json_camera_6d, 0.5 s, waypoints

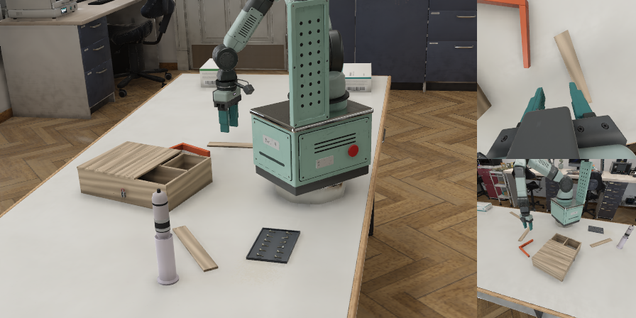R -29 -107 2126, 5 93 37, 46 -35 81, 50. Camera 772, -5 -93 -37
{"arm": {"position": [-0.029, -0.107, 2.126], "rotation": [-0.885, -0.127, 0.448, 0.463, -0.349, 0.815], "gripper": 0.050}}

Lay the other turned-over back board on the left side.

{"arm": {"position": [0.003, -0.099, 2.172], "rotation": [-0.970, -0.046, 0.237, 0.237, -0.376, 0.896], "gripper": 0.050}}
